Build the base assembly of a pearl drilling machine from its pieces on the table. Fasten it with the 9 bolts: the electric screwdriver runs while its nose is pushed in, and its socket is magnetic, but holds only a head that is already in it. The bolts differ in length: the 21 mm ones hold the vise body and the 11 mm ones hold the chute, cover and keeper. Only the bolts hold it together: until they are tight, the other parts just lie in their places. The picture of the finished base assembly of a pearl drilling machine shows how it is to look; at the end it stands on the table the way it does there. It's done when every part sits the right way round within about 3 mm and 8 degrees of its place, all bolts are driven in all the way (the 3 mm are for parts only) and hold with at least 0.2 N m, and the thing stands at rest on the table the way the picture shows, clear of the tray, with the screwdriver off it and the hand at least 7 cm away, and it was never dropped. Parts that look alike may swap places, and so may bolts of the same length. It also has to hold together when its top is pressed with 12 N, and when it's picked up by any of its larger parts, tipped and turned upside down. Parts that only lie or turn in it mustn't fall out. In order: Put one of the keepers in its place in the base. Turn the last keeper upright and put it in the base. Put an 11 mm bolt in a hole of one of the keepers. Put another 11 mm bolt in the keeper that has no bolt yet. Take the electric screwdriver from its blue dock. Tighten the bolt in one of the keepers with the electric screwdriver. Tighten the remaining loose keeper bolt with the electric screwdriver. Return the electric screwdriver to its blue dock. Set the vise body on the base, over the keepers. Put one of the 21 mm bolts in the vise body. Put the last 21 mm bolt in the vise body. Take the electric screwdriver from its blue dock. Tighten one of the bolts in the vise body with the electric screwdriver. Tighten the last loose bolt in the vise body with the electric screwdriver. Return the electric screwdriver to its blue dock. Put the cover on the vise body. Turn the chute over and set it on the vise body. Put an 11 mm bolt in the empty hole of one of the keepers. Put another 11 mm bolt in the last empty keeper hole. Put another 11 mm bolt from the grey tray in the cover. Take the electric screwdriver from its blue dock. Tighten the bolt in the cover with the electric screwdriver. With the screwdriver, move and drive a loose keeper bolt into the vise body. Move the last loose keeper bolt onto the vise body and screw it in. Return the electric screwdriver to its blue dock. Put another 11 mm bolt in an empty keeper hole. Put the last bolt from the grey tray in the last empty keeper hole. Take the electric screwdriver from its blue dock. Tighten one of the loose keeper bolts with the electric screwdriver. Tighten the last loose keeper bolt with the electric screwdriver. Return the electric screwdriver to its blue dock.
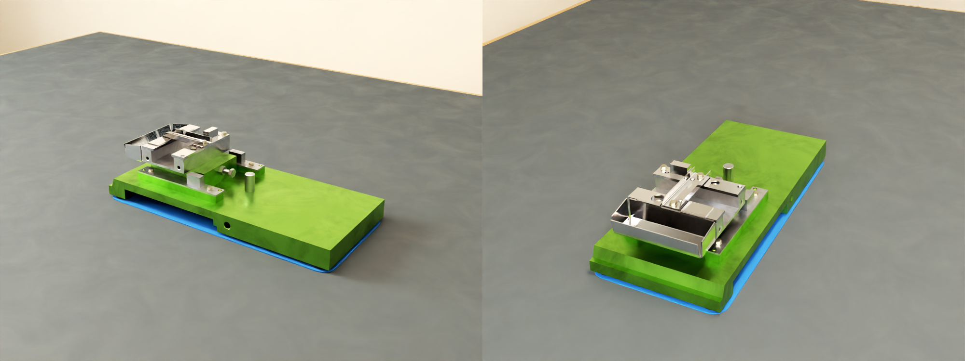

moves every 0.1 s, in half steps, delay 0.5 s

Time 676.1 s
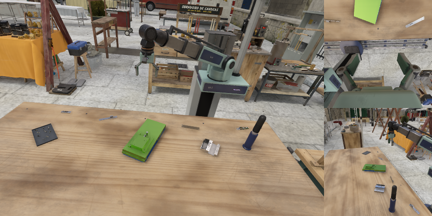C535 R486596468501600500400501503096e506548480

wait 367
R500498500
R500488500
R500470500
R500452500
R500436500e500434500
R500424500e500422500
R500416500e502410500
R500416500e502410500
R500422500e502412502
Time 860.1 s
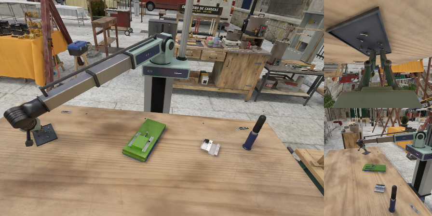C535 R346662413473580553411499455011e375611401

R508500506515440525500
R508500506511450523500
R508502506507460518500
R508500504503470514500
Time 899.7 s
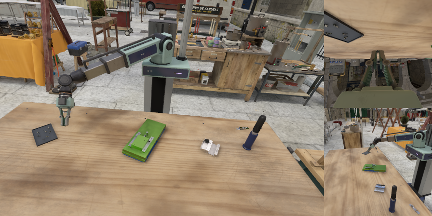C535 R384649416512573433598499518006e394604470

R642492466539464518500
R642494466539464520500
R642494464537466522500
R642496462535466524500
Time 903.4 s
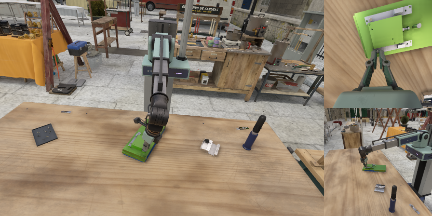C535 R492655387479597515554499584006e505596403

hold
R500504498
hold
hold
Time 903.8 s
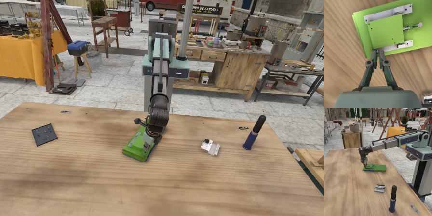C535 R493656387479597515554499584006e505597403

hold
hold
hold
hold
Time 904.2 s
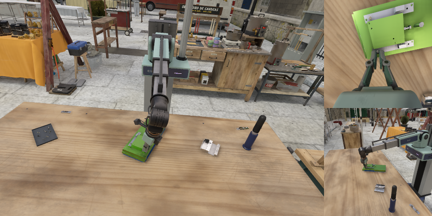C535 R493656386479597515554499584006e505598403

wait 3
R500502500
hold
R500504500
hold
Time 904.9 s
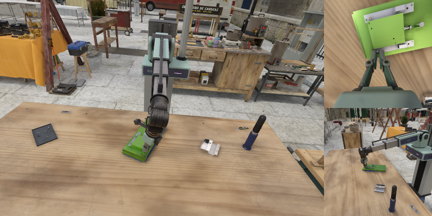C535 R493657386479597515554499584006e505598403

hold
hold
hold
hold
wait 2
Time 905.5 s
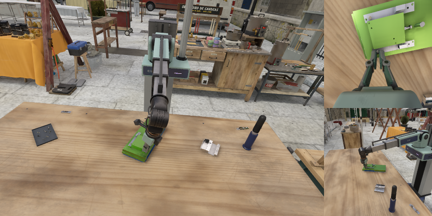C535 R493657386479597515554499584006e505598403

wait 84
R500502498
hold
R500502500500500500514
R500500500500500500505
hold
hold
R500500500
hold
R500496500
R500484500
R502466500
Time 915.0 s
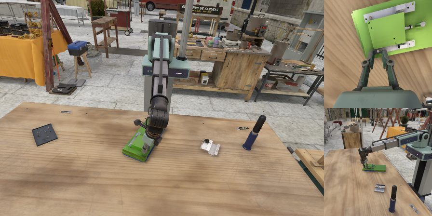C535 R493657386479597515554499584011e505598403

R506442500496500498500
R520422501494500492540
R542404506493500488540
R568400510491500483540
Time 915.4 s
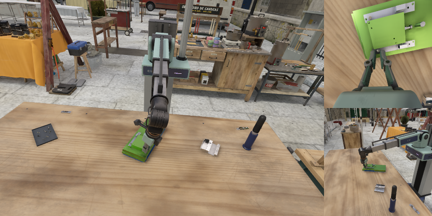C535 R493657386479597515554499584011e505598403

R591406513489500483540
R609416516489498483522
R623428517489498483500
R633438516491496483500
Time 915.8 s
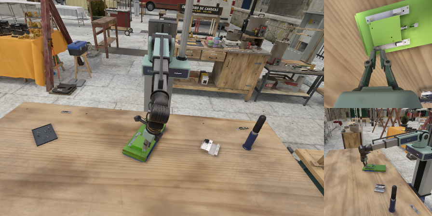C535 R494650386480597514554499584011e505592404

R637448514493494486500
R640454512495490488500
R639462516496484492500
R641468520496480492500
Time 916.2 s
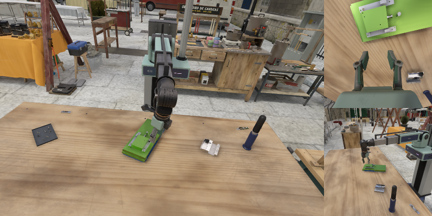C535 R506635388488599508554500584057e512578409

R643472520498474494500
R645476519498468496500
R647476517500460496500
R647478519500452498500
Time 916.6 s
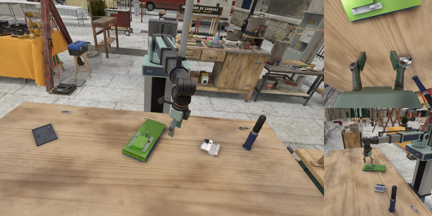C535 R527625390496600503551500586064e526569413

R647480521500442498500
R647480521500434498500
R647480519500426498500
R643480518500420498500
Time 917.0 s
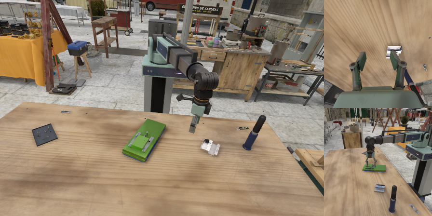C535 R550620393499600501540499592064e544565417

R637478518500416498500
R631478518500414500500
R625478517500412500500
R621478519500412500500
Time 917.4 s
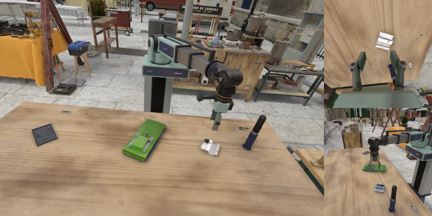C535 R573617396499600501511499599064e564562419

R621476519502412498500
R617476519502416498500
R609476516502422500500
R599478514500432500500
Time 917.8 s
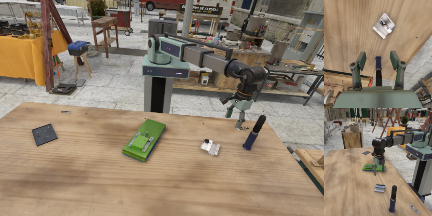C535 R595614399499600500467499594064e583559420

R587480511500442500500
R572482508500454498500
R556484507500464498500
R538486504500476498500
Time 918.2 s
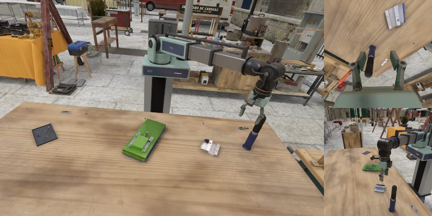C535 R617609402499600500423499564064e605555422

R522492503500486500500
hold
hold
hold
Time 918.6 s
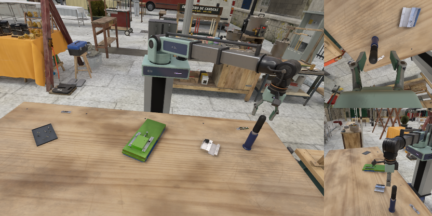C535 R630607403499600500408499539064e614553422

hold
hold
hold
hold
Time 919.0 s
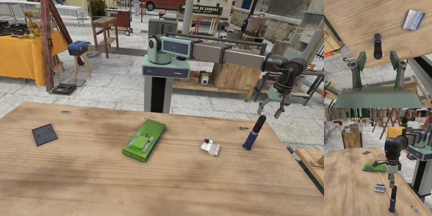C535 R634605404499600500404499529064e619552423

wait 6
R502500504500500500490
R505504512
R509512523
R512534531
R512556533
R509580525
R503594514
R500592506
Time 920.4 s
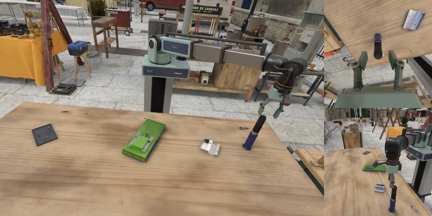C535 R635605405499600500404499529052e619552423

R498580504
R500562502
R500544502
R502526500
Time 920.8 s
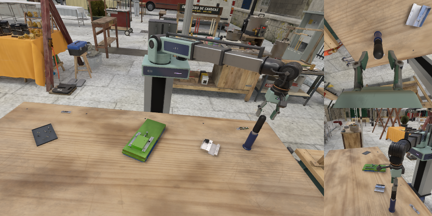C535 R636612409499600500404499529054e620558427

hold
hold
hold
R500500500500500500460
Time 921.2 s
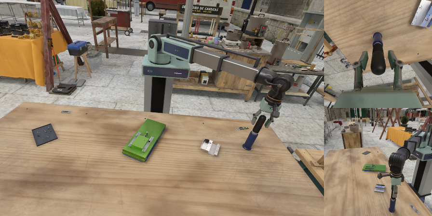C535 R636627410499600500404499529054e620571428

R500500500500500500460
R500500500500500500460
R500500500500500500460
R500500500500500500490
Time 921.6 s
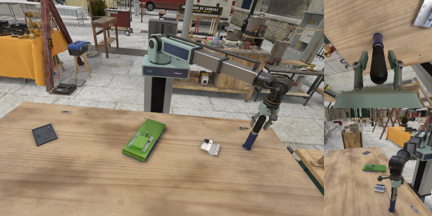C535 R637629410499600500404499529054e620573428

R500500500500500500490
R500500500500500500490
hold
hold
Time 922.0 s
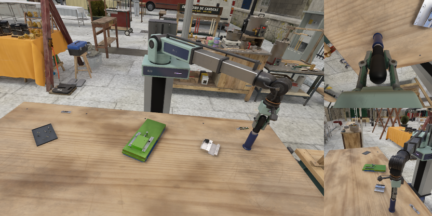C535 R636629410499600500404499529032e620572428

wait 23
R500498500
R500490500
R498476500
R500452500
R500426500
R500400500
R498380500
R494368500
R482370499
R448394493
